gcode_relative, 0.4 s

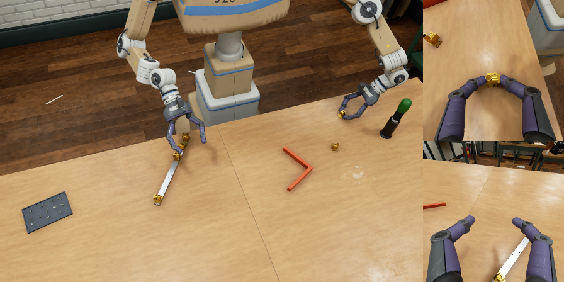R 497 -299 187, 87 16 -47, 18 -98 0, 69, tips 0 -43 146, 0 43 146. L 406 366 17, -3 -64 -76, -100 5 0, 21, tips 0 18 146, 0 -19 147. Base. Camera 1157 -441 1131, -56 18 -81, 29 96 1

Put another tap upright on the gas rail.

T1 G91 G1 X0.0 Y0.0 Z0.0 A0.0 B0.0 C0.0 S69.9
T2 G91 G1 X0.0 Y0.0 Z0.0 A0.0 B0.0 C0.0 S3.3
T2 M100 (thumb) 0.0 -7.9 -3.0
T2 M100 (index) 0.0 9.4 -3.9
